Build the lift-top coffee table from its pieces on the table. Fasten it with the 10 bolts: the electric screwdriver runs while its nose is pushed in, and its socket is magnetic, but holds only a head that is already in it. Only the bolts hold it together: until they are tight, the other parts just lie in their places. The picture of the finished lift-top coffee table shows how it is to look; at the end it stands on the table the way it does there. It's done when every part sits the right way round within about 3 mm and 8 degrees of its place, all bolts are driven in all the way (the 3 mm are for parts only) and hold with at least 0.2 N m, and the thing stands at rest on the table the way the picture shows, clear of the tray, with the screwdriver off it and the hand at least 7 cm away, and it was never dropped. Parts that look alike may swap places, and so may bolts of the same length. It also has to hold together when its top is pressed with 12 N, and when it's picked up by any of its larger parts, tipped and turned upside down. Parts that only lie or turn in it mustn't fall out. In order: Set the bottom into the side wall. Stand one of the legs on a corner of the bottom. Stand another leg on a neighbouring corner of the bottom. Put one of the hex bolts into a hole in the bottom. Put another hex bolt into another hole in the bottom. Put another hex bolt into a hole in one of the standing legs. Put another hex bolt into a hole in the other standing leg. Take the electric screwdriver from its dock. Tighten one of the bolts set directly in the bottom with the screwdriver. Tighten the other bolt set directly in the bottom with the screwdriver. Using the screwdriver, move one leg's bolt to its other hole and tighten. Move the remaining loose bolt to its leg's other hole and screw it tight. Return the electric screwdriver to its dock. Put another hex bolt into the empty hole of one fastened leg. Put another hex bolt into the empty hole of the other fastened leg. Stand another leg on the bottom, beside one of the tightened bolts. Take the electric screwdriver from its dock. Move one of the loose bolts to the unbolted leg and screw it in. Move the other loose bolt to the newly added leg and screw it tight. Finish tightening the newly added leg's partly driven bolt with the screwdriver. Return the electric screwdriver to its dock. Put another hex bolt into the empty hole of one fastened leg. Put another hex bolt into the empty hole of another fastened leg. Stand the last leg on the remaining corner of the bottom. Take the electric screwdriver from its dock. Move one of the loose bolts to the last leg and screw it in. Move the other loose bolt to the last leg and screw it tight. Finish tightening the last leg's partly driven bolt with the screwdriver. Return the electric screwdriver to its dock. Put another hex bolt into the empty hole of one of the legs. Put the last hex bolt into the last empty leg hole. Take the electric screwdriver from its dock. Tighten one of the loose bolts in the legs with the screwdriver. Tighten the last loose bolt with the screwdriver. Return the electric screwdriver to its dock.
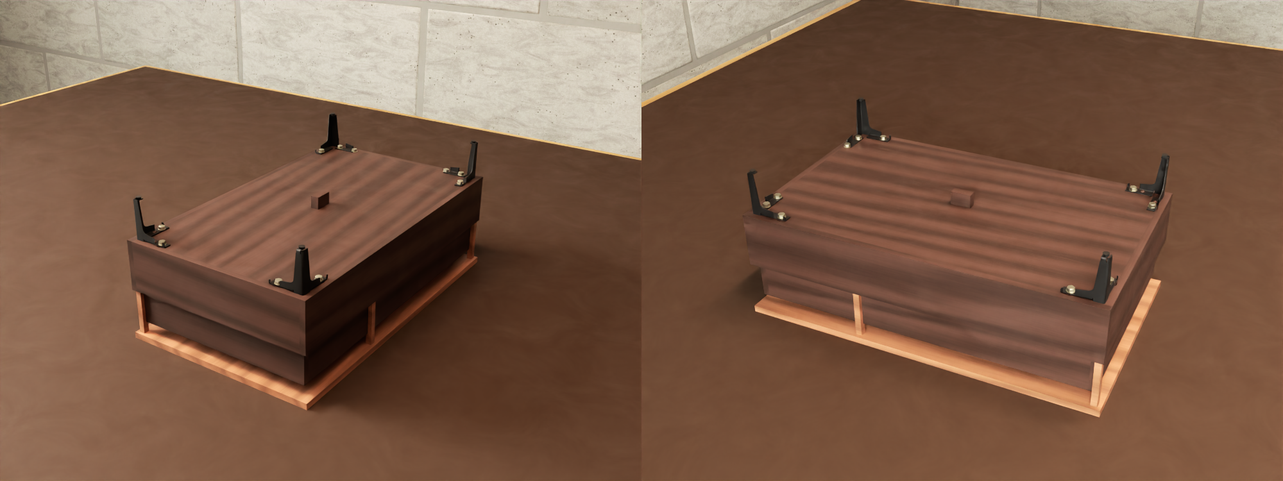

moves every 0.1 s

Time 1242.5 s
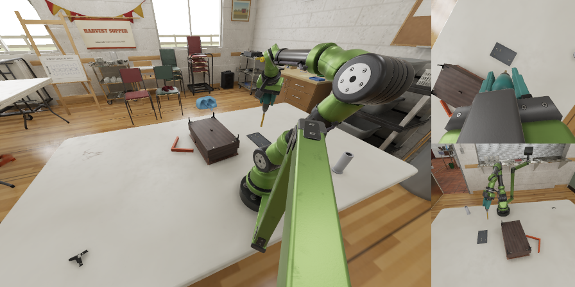C537 R567566417522586547588503452039e567517314

R552497495504508499500
R553498494503508499500
R553499490502508499500
R553500487502508499500
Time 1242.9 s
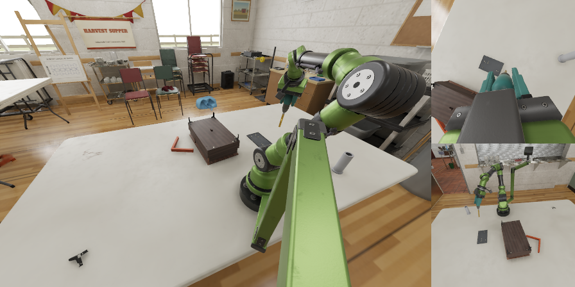C537 R587565414528584547583505444039e567519309

R552500485501508500500
R550500485500508500500
R550502484499509501500
R550503483499509501500e504499503
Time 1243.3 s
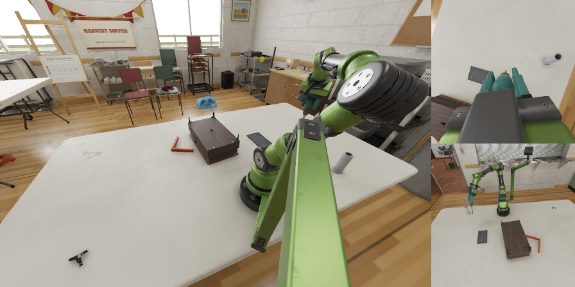C537 R612566406533584543574506433039e567520308

R549503482498508501500
R548504481498507502500
R547505478497508502500
R546506475496508502500
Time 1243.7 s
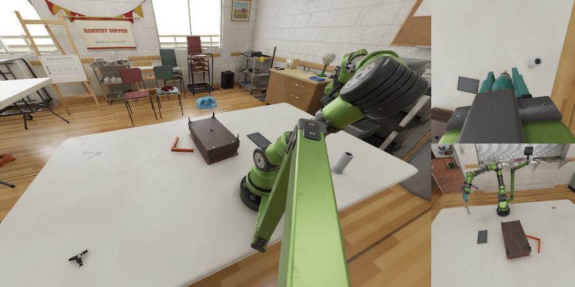C537 R633569397535587536566505425039e569519311

R544507473495507503500
R542507472495507503500e515500510
R540508473495507503500
R537509474495506504500
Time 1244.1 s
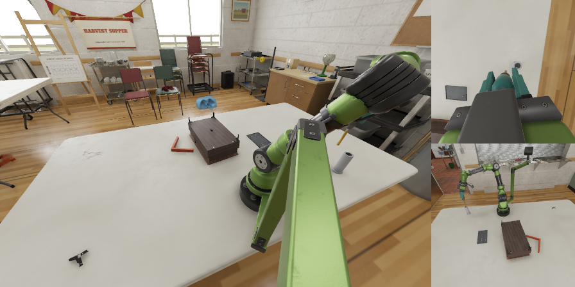C537 R651572385533591526557502418039e575519315

R531508477495505503500
R523506482496503502500
R512504490498502501500
R504501497
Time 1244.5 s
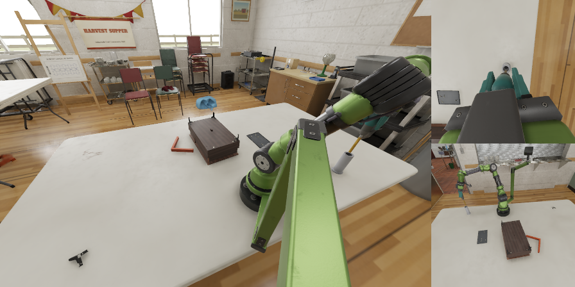C537 R659575378531593520554500416039e581520318

hold
R500499500
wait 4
R501502500
R503508502
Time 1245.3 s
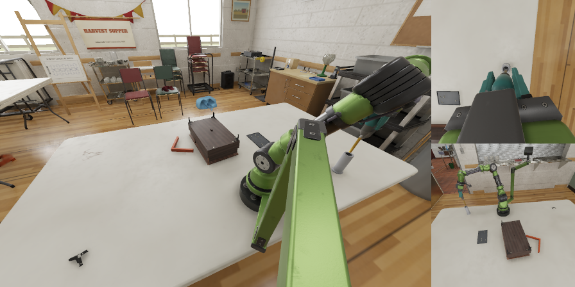C537 R659575378531593520554500416039e581520318

R505516503
R503522502
R501525500
R500526500
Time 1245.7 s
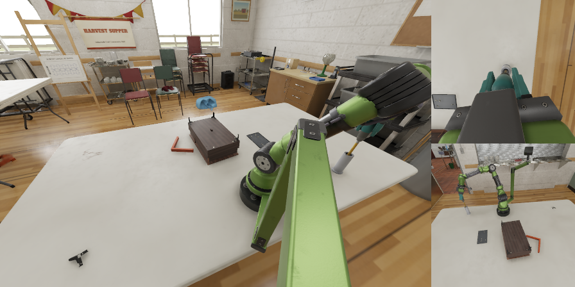C537 R661584379531593520554500416039e584522317

R499526500
R499526500
R500526500
R500526500
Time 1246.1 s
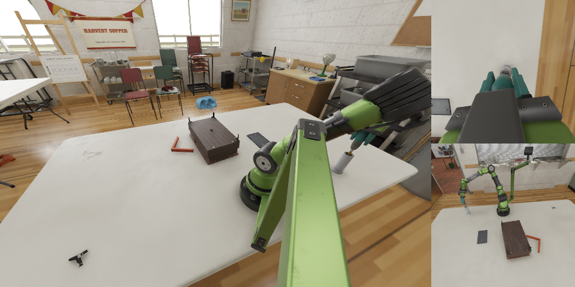C537 R661596379531593520554500416039e588524316

R500523500
R499518500
R499512500
hold
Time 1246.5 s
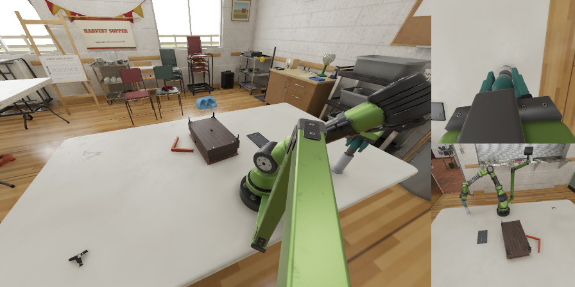C537 R661604379531593520554500416039e590526316

R500501500500500500532
hold
hold
hold
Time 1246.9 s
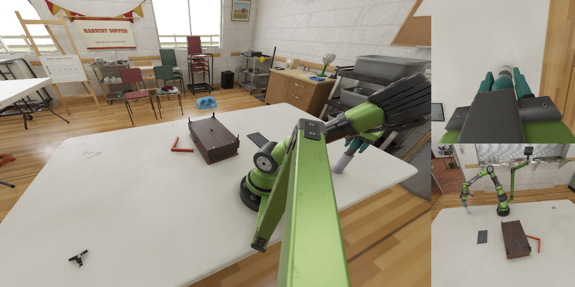C537 R661605379532593520554500416051e590526316

R500500500
hold
hold
hold
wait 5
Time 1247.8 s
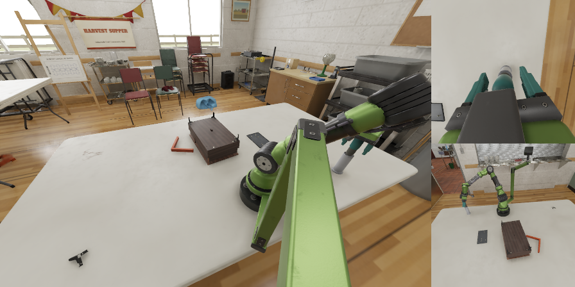C537 R661605379531593520554500416071e590526316

Re494491512
hold
hold
hold
hold
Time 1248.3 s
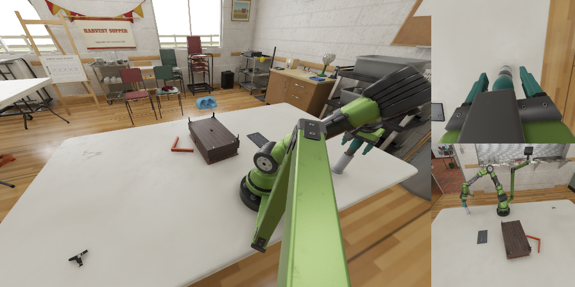C537 R661605379531593520554500416071e589524319

hold
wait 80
R499497499
R496486497
R492476495
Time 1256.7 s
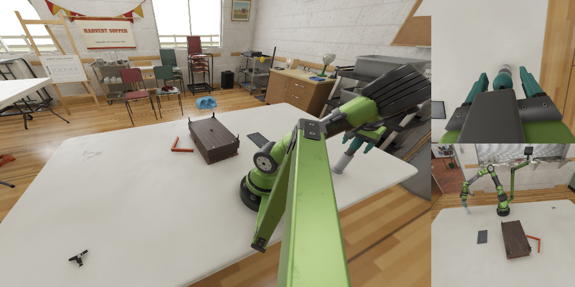C537 R660601378532593520554500416071e587523319

R490470494
R488468494500501500503
R484466499501503500500
R479468508504507500491
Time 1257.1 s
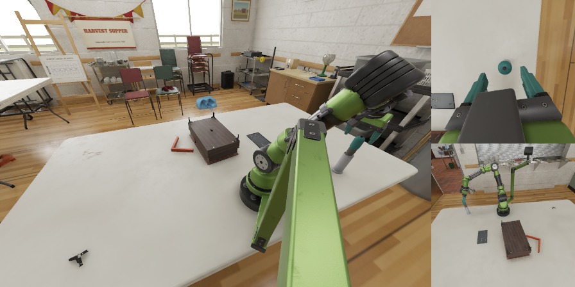C537 R653587377533592521551501414074e576518318

R473476523506513500500
R468487535508518501479
R465496539508519502500
R464501537508519502471
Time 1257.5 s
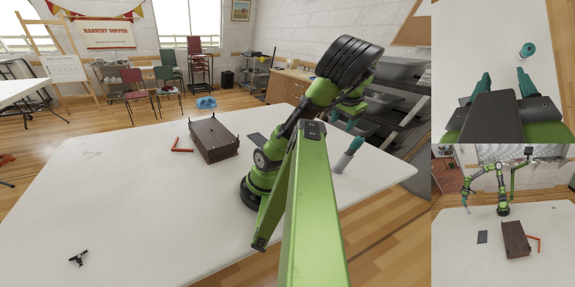C537 R639582392537590522527512404052e564512327

R462505535507519503500
R461508534506518505490
R461512533506518506500
R461515532505518507492
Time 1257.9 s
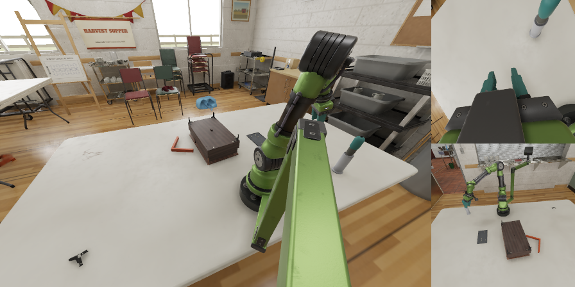C537 R623586406537591519499521402028e558510335

R461518530504518507500
R462520528503519508500
R462523526502519509500
R462525524501519509497
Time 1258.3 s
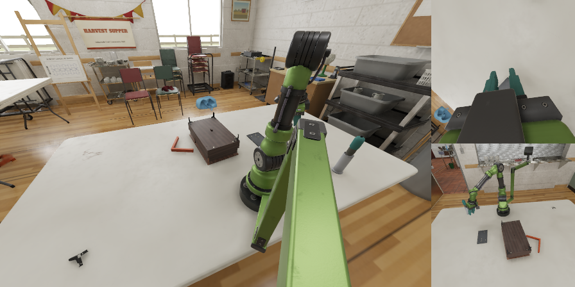C537 R606595418530594513469523408024e555509347

R462527522499519509500
R461529521498519509500
R462532519498519508500
R463534518497519508500
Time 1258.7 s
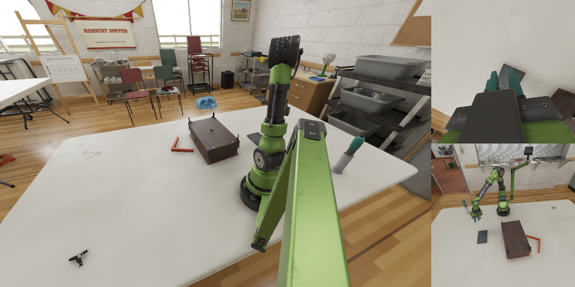C537 R590608427521598502441514420024e549512364

R465536515496519508500
R467537514496519508500
R471537513496517507500
R476536511497513505500
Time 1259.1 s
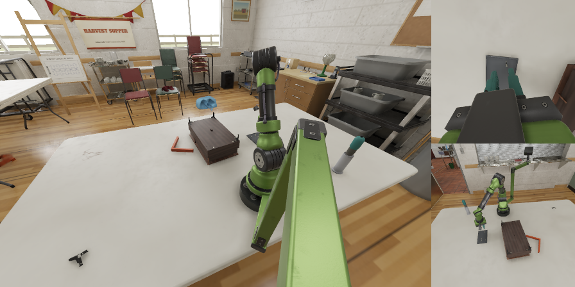C537 R576625433510599491421502438024e543519382

R486531506499507503500
R496524502500503502500
R500513500
hold
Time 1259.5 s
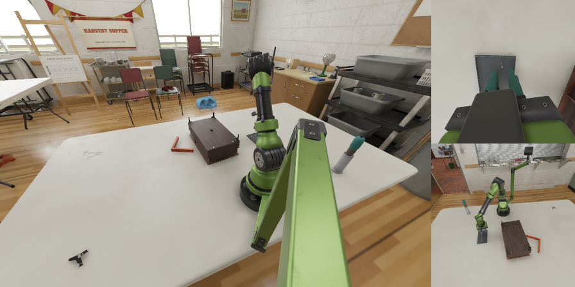C537 R574633434507599490418500442024e541524390

hold
hold
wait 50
R500502500500500499490
R500507500
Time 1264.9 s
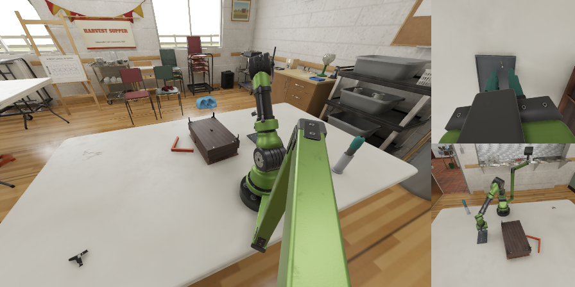C537 R574633434507599491419501442024e541524390

R500510500500499500486
R500511500501499500500
R500511500
R500510500
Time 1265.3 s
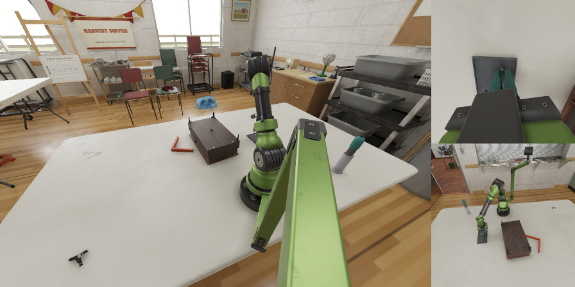C537 R574638434508599491419501441010e541526392

R500506500
hold
hold
hold
hold
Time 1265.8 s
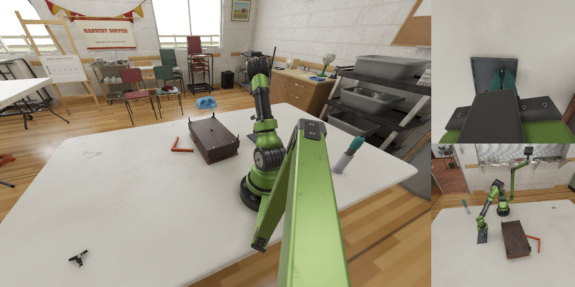C537 R574639434508599492419501441010e541527393

Re491504503
hold
R500501501
R500501501500500500490
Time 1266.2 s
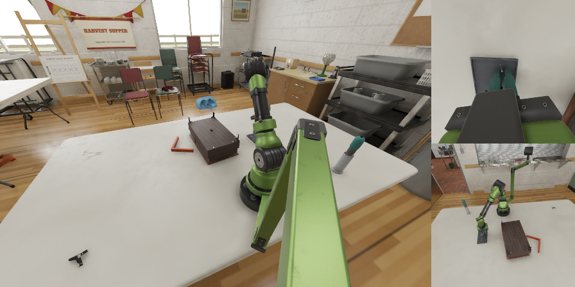C537 R574639434508599492419501441010e539528393

hold
hold
hold
hold
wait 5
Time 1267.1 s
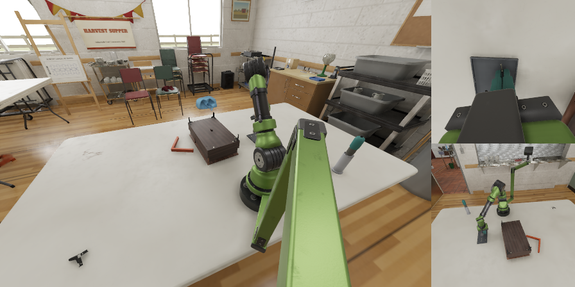C537 R574639434508599491419501441006e539528394

Re496502501
hold
hold
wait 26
R500499499
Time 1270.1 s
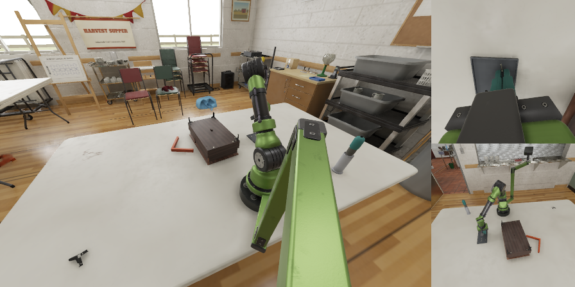C537 R574639434508599492419501441006e538528394

R499489500
R497478502500500501500
R490472508502498507500
R480471515503495514500
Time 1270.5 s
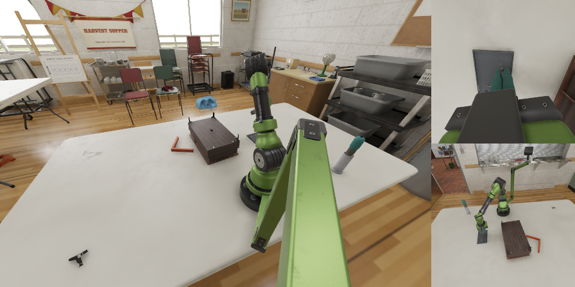C537 R571630436501600494421497439006e539524389

R471471521505493520500
R464470525507492523500
R459471527510492525500e510497497
R456473527512493525500e502501501
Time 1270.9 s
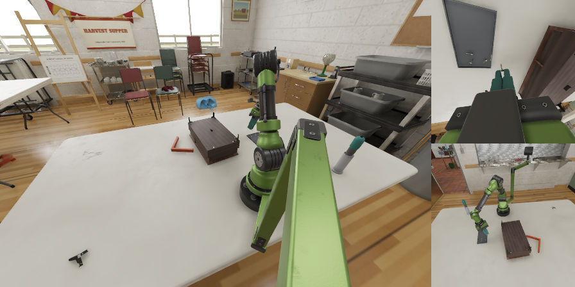C537 R555617447468595504432480429006e545522386

R454475526514493524500
R453475524515494524500e500500501
R452477522517496523500
R450479520519497522500
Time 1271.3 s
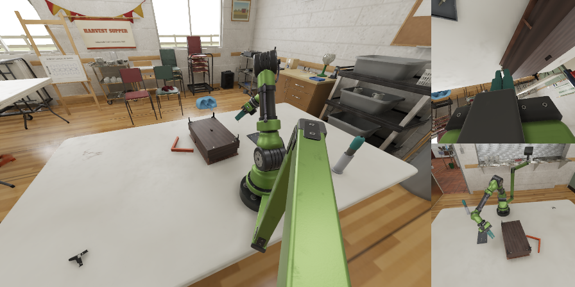C537 R534607457437575520446477419006e545522387

R450481518520499520500
R449483517521501518500
R449486515521503517500
R451489513521505515500
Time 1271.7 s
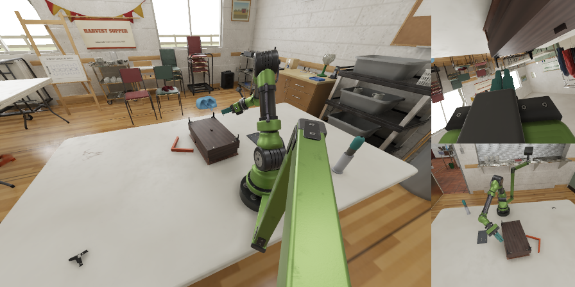C537 R513600465421546541450490414006e545521386

R455497509520506513500
R461506505517506510500
R477516502510504506500
R492522500503502502500
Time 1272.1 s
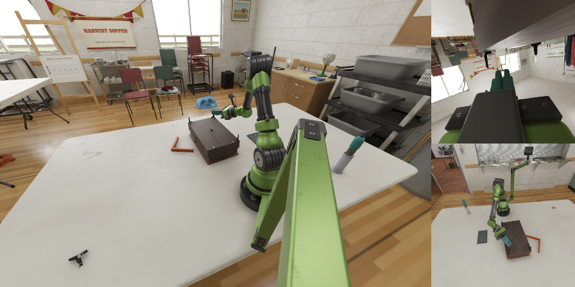C537 R499603467420527554444501417006e541524390

R499516499
hold
hold
hold
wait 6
